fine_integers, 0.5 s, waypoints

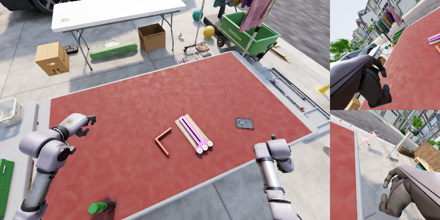R 379 -607 829, 0 1 -100, -36 -93 -1, 6, tips 15 31 109, 22 61 110, 5 43 74, -11 40 66, -27 38 60. L 507 359 1027, 26 0 -97, -91 35 -24, 9, tips 16 -29 108, 22 -63 110, 5 -43 74, -11 -40 66, -27 -37 59. Base. Head 0 58. Camera 228 0 1627, 53 0 -85, 0 -100 0
37912,-60705,82896,-30801,5804,26,557,1549,3149,10864,2212,6069,10958,500,4344,7420,-1131,4017,6603,-2710,3790,5977,50741,35934,102701,-16694,23963,-2218,937,1569,-2910,10841,2237,-6346,10971,500,-4349,7421,-1131,-4014,6612,-2699,-3731,5906,0,0,0,-14,10123

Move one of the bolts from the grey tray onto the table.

38104,-60719,82996,-30806,5810,26,542,1549,3134,10797,2185,6065,10960,500,4354,7464,-1137,4025,6648,-2715,3788,5986,50907,35908,102765,-16692,23967,-2223,881,1579,-2990,10838,2300,-6345,10970,500,-4355,7365,-1136,-4017,6557,-2722,-3725,5915,13173,1526,-18,13,10125
